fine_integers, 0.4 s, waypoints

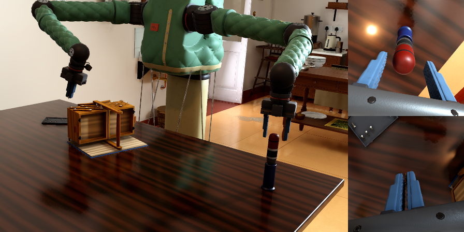R 731 -62 179, 8 -26 -96, -32 91 -27, 6. L 650 925 201, 0 0 -100, -26 97 0, 59. Camera 1955 1449 631, -78 -57 -27, -60 80 5
73074,-6216,17895,-5121,30367,-4267,596,64988,92513,20066,-4098,31119,20,5922

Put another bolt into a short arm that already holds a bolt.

75586,4725,22367,-1918,26976,-2111,0,65036,92513,20196,-4103,31117,27,5922
